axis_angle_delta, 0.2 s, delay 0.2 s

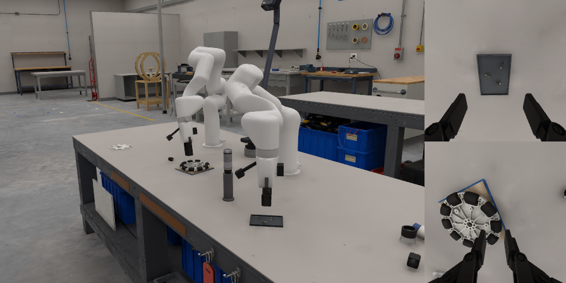R 380 -66 837, 2 21 -98, -24 -95 -21, 31. L 494 676 852, -1 -1 -100, -68 -74 1, 88. Camera 1299 1582 1344, -53 -82 -24, -84 55 -2

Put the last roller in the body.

right position: 0.7 -2.1 1.5; rotation: -0.21 0.20 -0.96 16.8; gripper: 3.5
left position: 0.0 0.0 0.0; rotation: 0.70 -0.71 -0.06 0.1
